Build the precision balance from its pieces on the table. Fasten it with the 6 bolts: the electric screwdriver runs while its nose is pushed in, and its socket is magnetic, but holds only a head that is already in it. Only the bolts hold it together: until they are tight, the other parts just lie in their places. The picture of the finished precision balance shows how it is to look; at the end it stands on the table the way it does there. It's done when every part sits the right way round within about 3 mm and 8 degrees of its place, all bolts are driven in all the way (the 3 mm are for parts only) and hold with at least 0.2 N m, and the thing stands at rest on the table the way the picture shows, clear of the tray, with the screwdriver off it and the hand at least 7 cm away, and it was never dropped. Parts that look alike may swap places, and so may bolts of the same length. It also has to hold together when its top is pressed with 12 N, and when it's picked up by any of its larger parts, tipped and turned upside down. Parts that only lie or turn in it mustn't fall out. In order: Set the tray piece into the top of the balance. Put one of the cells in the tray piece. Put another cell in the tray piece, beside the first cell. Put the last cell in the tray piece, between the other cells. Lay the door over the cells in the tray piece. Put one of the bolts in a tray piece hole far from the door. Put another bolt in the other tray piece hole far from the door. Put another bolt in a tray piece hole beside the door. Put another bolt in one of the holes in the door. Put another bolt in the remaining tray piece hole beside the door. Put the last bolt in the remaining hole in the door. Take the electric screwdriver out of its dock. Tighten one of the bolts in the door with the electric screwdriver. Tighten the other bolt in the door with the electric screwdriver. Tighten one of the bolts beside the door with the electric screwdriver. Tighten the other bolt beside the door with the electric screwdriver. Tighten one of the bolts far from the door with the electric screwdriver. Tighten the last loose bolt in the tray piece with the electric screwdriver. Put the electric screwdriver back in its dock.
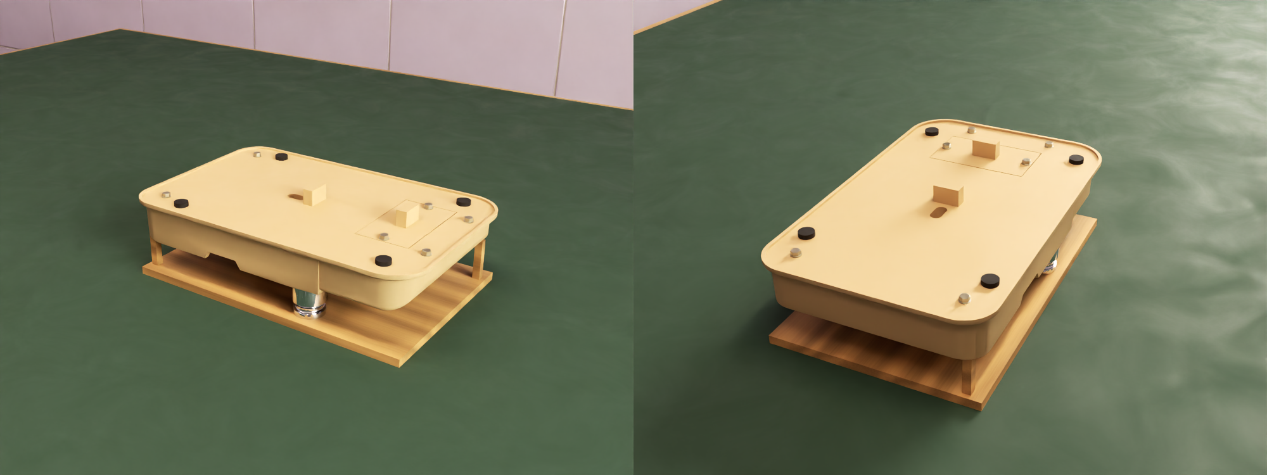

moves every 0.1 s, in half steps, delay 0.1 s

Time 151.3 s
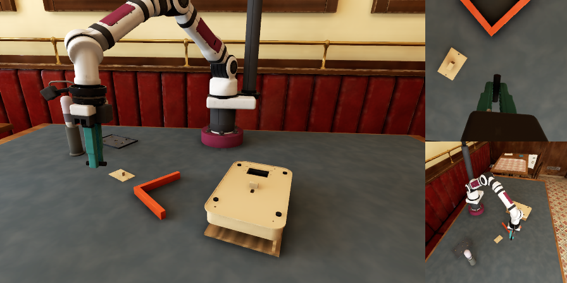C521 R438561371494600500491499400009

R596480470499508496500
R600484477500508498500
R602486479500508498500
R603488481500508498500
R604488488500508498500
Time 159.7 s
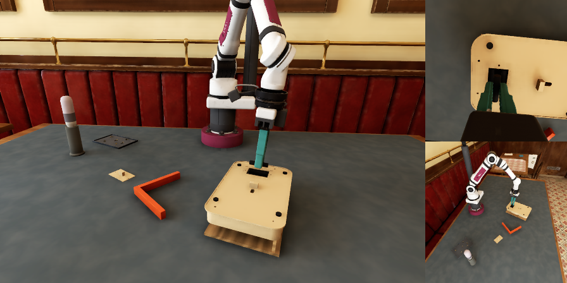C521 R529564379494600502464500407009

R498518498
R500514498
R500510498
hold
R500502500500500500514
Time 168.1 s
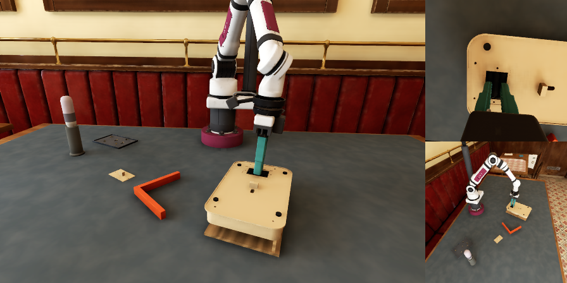C521 R529567378497600501464499407013

R498494500
hold
R500500500500500498500
R500500500500500498486
hold
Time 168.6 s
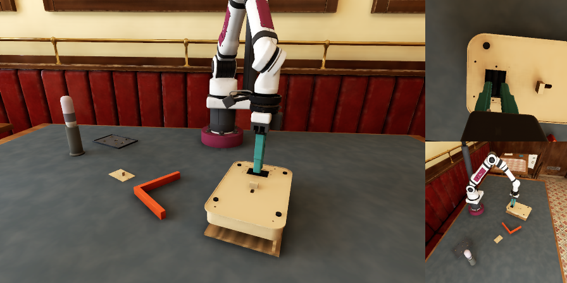C521 R529566378500600500464500407013

hold
hold
hold
R500506500
R500512500
R502512502
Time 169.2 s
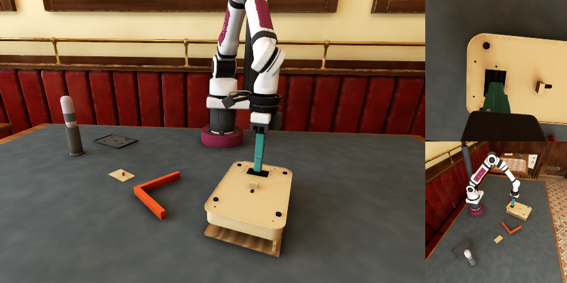C521 R529566378500600500464500407000

R502510502
R502508500
R500504500
R500502500
hold
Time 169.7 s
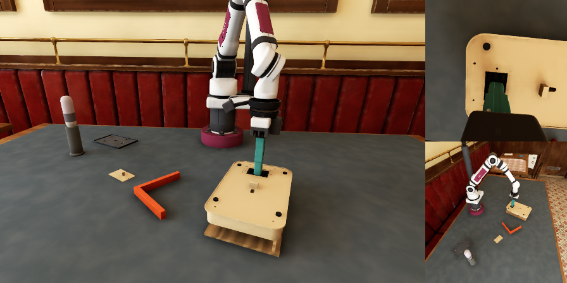C521 R529568378500600500464500407000

hold
hold
hold
hold
hold
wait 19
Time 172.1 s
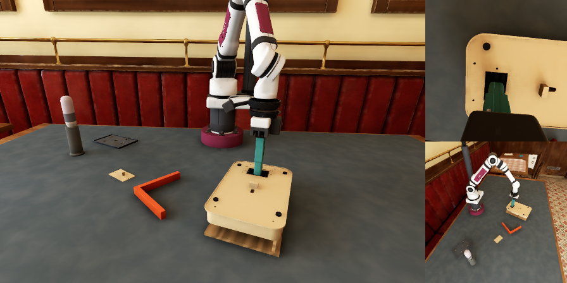C521 R529568378500600500464500407000

hold
hold
hold
hold
hold
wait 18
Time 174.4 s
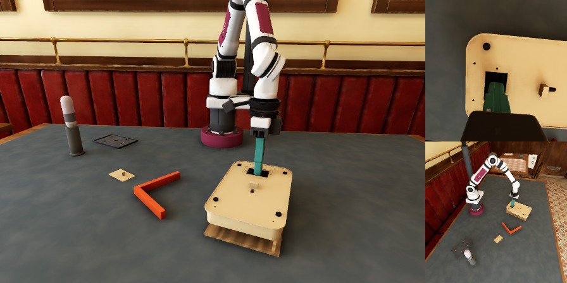C521 R529568378500600500464500407000

hold
hold
hold
hold
hold
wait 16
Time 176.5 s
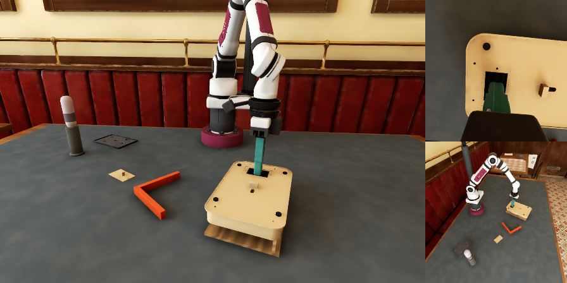C521 R529568378500600500464500407000

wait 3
R500498500
R498486500
R494472499
R484460497500502500500
R465458493500504500500
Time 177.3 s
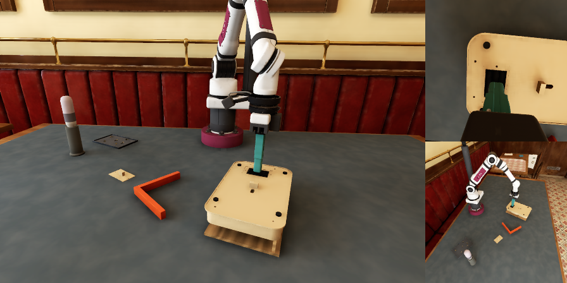C521 R528564378500600500464500407000

R438472486500506500500
R416486482502506500522
R403490485502508502500
R398490492500508502500
R391490495500508502500
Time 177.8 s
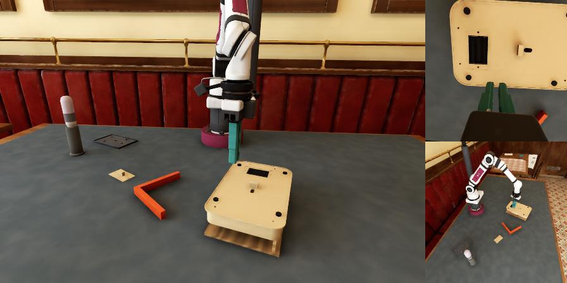C521 R508558375500600500459500409021

R390492499500508502500
R396498508500508502500
R399504517500508502500
R398510521502508502500
R397516525502508502500
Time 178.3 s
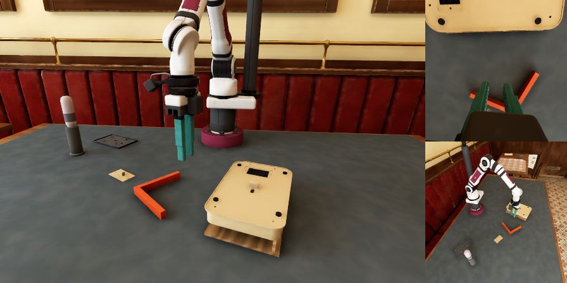C521 R480557377501600500452500412022

R397522529499508504500
R398524533499508504500
R403522538500508502500
R406522545502508502500
R409524549502508502500
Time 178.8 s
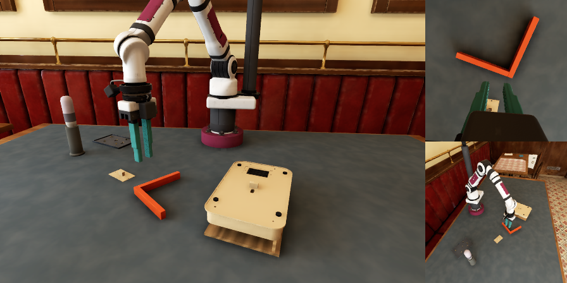C521 R453563385501600499446500416022

R417528551500506502500
R432536548500506502500
R452538539
R475536526501502504500
R491528513
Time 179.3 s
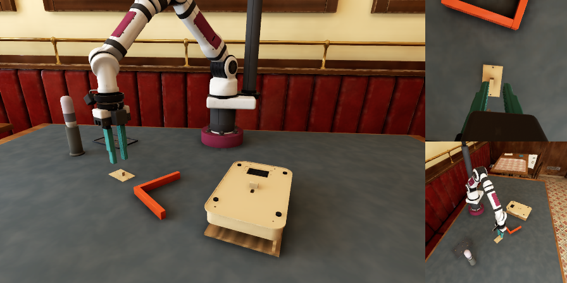C521 R435571397501600499441500419022

R497516504
hold
R500500500500500500500
hold
hold
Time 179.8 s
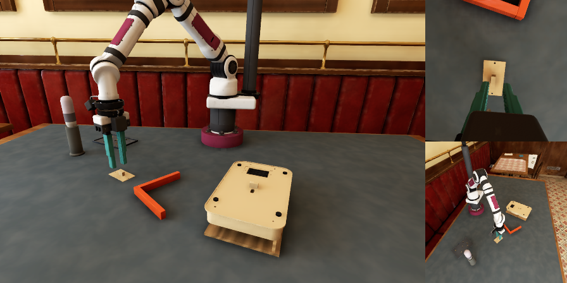C521 R435574398500600499441500419022

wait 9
R502504500
R504510501
R504516503
R503524505
R503528505
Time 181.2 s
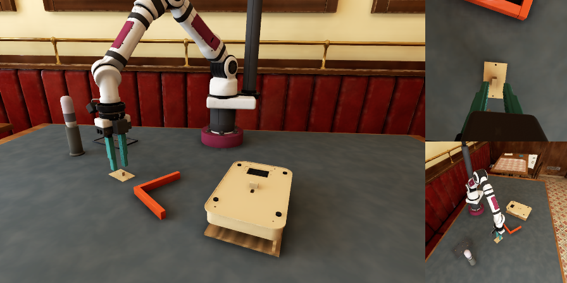C521 R436578399500600500441500419022

R502524502
R500518500
R500514500
R500510500
hold
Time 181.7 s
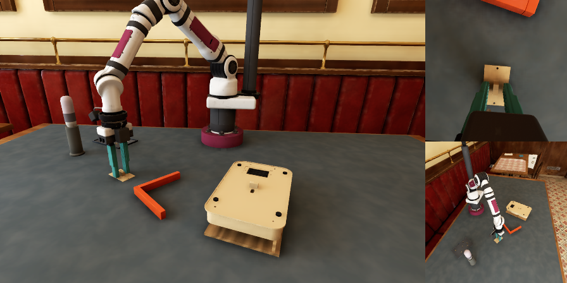C521 R436582399500600500441500419022

hold
R500502500500500500478
hold
hold
hold
hold
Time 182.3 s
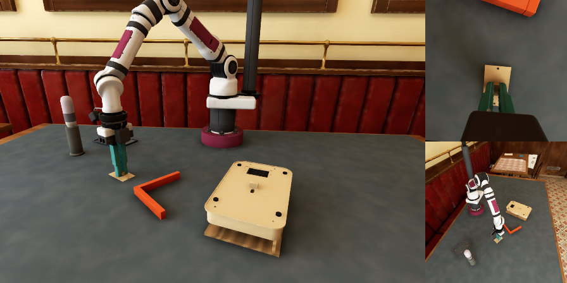C521 R436582399500600500441500419007

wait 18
R500496500
R500484500
R505468495
R512452488500498500500
R531448477500496500500
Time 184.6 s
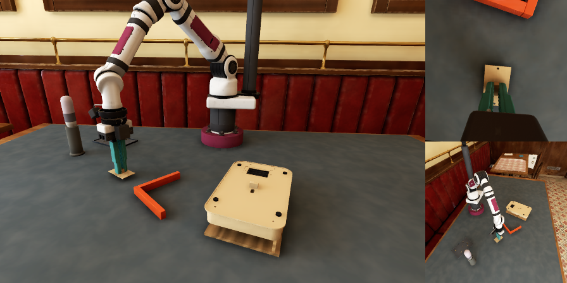C521 R437577398500600499441499419007

R554450464500494498500
R570458453502494498500
R582466447500494498500
R588472448500492498500
R589474450500492498500
